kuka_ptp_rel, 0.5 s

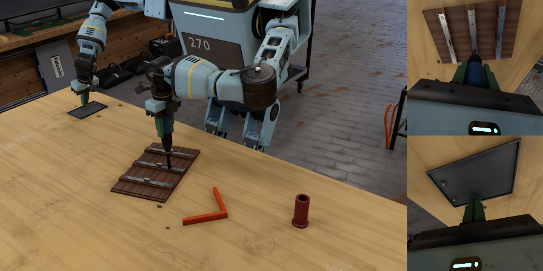R joints 30 92 -58 107 -122 54 -54, 266 -591 27, -1 -28 -96, 100 -5 0, 2. L joints 92 23 -86 107 76 -91 -7, 414 56 162, 0 0 -100, -100 0 0, 35. Torso joints 472. Base. Camera 1262 930 836, -66 -56 -50, -63 78 -3

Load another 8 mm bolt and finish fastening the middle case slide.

R: PTP_REL {A1 0.21, A2 1.17, A3 0.32, A4 1.15, A5 0.76, A6 0.34, A7 -0.02}
R: GRIP(0.0)
L: GRIP(0.4)
